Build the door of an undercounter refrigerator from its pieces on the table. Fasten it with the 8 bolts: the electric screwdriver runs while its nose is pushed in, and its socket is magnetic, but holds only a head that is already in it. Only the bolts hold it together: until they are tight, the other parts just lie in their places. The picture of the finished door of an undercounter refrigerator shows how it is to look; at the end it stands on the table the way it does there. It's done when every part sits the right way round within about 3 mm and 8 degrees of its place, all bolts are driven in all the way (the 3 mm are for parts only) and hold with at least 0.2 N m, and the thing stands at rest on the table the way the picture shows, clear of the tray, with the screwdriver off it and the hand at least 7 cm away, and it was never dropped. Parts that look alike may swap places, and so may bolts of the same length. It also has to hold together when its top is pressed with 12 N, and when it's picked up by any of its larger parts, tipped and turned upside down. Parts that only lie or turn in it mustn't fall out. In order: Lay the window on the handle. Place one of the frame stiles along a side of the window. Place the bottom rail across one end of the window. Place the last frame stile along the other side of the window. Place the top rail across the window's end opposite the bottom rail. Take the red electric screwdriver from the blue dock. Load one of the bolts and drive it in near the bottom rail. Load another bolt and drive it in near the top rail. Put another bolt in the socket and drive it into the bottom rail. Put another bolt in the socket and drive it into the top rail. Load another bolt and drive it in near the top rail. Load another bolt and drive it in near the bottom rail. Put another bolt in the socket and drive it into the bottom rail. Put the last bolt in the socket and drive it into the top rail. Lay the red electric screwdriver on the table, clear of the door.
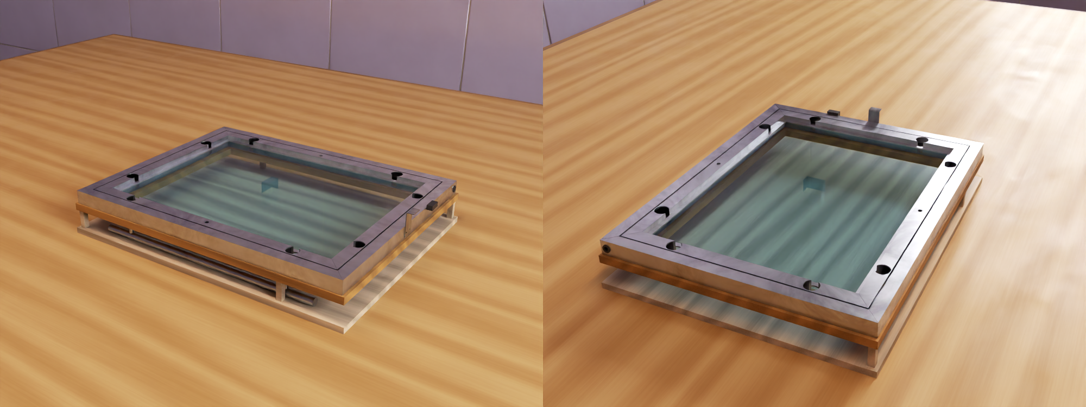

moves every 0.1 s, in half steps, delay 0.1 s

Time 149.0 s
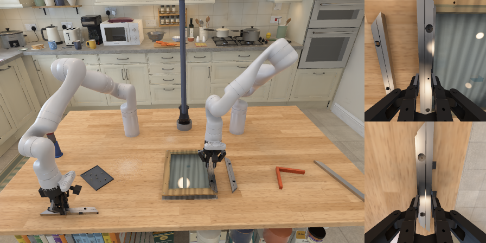C532 R377695400500600498506498400023e389571462 L531687452497600498400497499023e595561467

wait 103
R500494500 L499504502
R500484500 L500500500500500500515
R500466500
R501454498
R508444500
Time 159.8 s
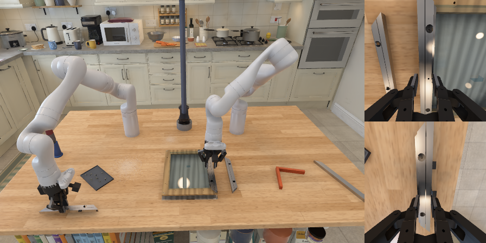C532 R377689400500600497505497400023e390568464 L532687452497600498400497499037e595561467

R520440502
R541442504 L500492500
R559454505 L500482500
R581468510 L502470499500498500500
R596478508 L506462500500496500500
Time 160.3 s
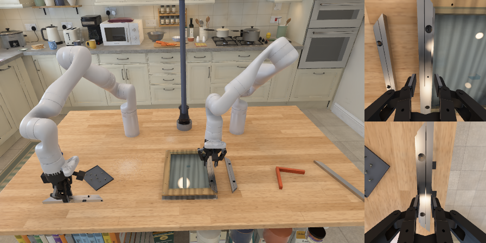C532 R389676401500600498505498400023e397559469 L532684452497600499400497499038e596560469

R605484511e564476509 L520456498500486500500
R607488511 L534454498500476500500
R607486511 L558462495502462499500
R609488512 L572472497502452501500
R610488510 L590484494502442501500
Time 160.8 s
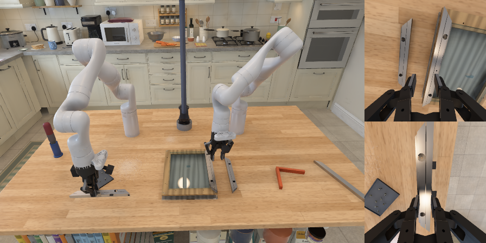C532 R417672404500600498505498400023e413554472 L543673451497600498404497472038e604551480

R609492514 L596490493502436501500
R607494513 L600494493502432501500
R608492510500502500500 L600494495502432501500
R608492510 L602494493502434499500
R609494512 L600494495502434501500
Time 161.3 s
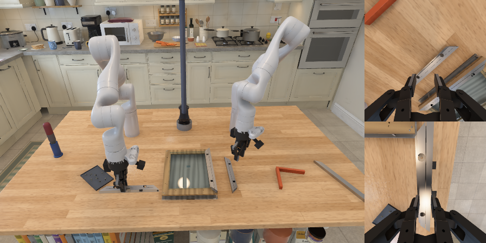C532 R446670407500600498504498400023e427553473 L569671450498600498437497422038e614544494

R610496510 L600494495502434501500
R610498508 L600494495502434501500
R608498510 L600494493501434498500e523490536
R610500510 L600496495501434498500
R610498510 L600496495501434498500
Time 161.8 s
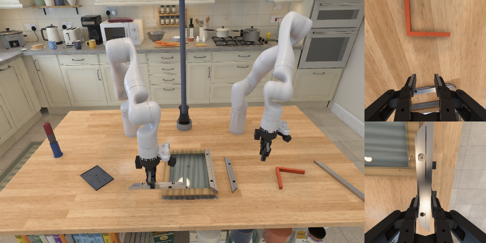C532 R475669410500600498504498400023e443556473 L596670449499600498493498400038e620541505

R607502511 L600498495500432500500
R597510511 L600498495502432501500
R581516508e556530496 L600496493502434501500
R559522505 L600498493501434498500
R541524504501500498500 L600500495501434498500
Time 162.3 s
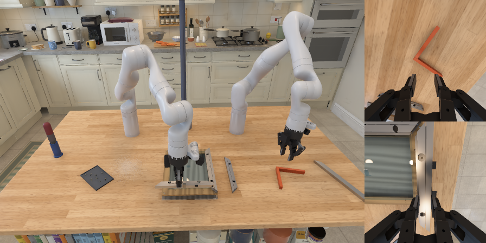C532 R498672412499600498504498400023e457564472 L622669447500600499552499415038e625541509

R523520501 L598500494500434500500
R508518500 L598500492500434500500
R500510500 L598502494501434498500
L598502494502434499500
R500500500 L600502495501434498500
